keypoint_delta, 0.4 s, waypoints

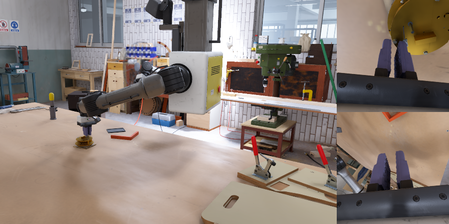R -178 292 1917, -17 80 -57, 62 54 57, 14. L -458 494 1617, 0 100 0, -76 0 -65, 10. Base. Camera 557, 0 22 98, 100 -1 0

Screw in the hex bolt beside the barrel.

R500500500 L494500490522500490478500510
